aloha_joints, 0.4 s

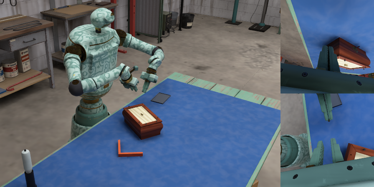R joints 78 46 -68 117 115 -81 -1, 449 -72 178, 1 59 -81, 100 0 0, 18. L joints 75 36 -72 109 107 -78 -6, 465 25 131, -1 -58 -82, 100 -7 4, 2. Torso joints 258. Base. Camera 1489 -1600 1087, -49 75 -45, 83 55 2
[1.311, 0.623, -1.250, 1.904, 1.861, -1.362, -0.103, 0.01, 1.362, 0.795, -1.182, 2.049, 2.004, -1.412, -0.011, 0.17, 0.258, 0.000, 0.000, 0.000]

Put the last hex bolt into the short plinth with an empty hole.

[1.200, 0.546, -1.210, 1.916, 1.732, -1.177, -0.069, 0.00, 1.340, 0.769, -1.195, 2.042, 1.961, -1.395, -0.004, 0.17, 0.258, 0.000, 0.000, 0.000]
